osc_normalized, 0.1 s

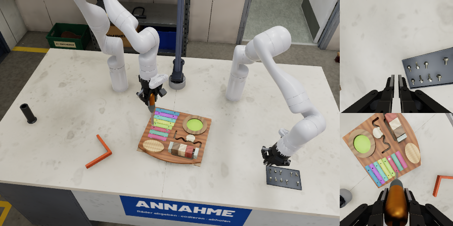R 358 -89 228, 0 1 -100, 76 -65 -1, 34. L 535 447 81, -13 -17 -98, 36 91 -20, 8. Camera 1191 87 1103, -65 -7 -75, -11 99 0

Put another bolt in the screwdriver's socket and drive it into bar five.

[0.000, 0.000, 0.000, 0.000, 0.000, 0.000, 1.00, 0.069, 0.053, -0.007, 0.066, 0.027, 0.085, 0.79]
